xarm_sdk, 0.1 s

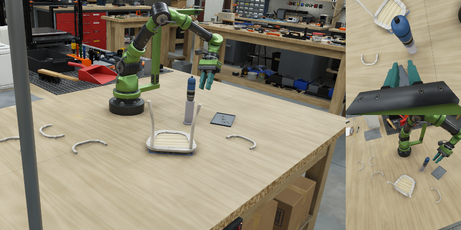R 316 189 162, 19 -47 -86, -98 -6 -18, 25. Camera 1208 -1032 596, -62 70 -36, 73 68 6
arm.set_servo_cartesian([315.6, 188.6, 162.4, -168.0, -28.2, -92.1])
arm.set_gripper_position(226)

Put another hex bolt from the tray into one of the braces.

arm.set_servo_cartesian([323.2, 211.9, 145.8, -169.3, -12.2, -95.0])
